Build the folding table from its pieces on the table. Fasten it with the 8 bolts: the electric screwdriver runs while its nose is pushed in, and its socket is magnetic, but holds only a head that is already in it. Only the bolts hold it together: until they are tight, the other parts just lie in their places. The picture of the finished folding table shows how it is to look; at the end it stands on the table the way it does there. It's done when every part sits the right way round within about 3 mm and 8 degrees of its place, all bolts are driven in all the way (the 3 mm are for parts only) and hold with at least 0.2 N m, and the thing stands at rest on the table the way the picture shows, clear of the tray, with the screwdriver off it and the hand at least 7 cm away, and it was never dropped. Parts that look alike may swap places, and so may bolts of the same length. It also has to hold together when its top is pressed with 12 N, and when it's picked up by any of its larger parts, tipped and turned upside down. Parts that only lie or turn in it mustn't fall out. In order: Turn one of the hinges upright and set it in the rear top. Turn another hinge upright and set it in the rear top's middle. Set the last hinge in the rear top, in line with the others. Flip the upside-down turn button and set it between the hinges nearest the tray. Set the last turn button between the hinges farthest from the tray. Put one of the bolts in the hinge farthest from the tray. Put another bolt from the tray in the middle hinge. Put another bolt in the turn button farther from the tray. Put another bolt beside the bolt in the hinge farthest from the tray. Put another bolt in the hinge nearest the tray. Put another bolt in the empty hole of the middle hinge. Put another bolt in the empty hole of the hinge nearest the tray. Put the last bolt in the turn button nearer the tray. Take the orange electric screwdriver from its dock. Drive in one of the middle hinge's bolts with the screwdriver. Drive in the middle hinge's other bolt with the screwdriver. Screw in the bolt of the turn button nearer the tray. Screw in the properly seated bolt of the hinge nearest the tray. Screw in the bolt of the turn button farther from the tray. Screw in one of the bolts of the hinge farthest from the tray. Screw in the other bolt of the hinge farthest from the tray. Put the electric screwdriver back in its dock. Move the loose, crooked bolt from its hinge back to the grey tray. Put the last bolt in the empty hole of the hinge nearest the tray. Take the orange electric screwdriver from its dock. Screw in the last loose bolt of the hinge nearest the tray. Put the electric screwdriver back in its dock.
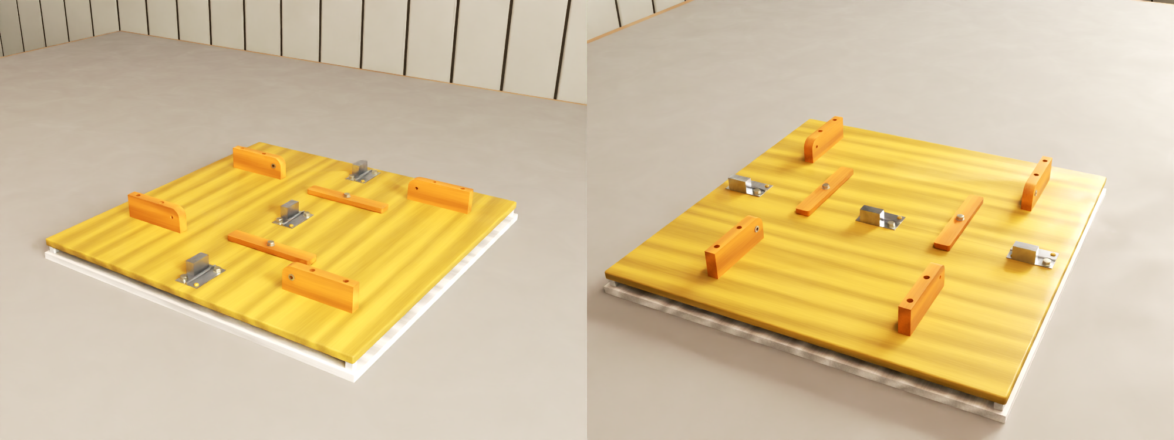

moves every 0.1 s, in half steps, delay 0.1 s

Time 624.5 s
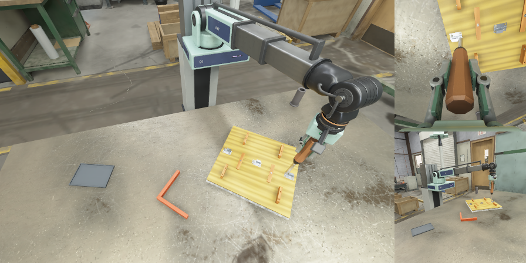C551 R587624327500600499417500556027e577569350

R495506496
R493506497
R494506499
R494506502
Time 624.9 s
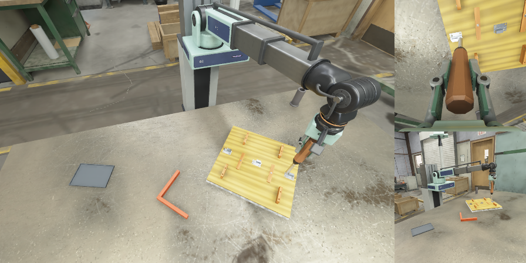C551 R587624327501600499417501556027e576569350

R495506503
R498506504
R498506504
R500506504
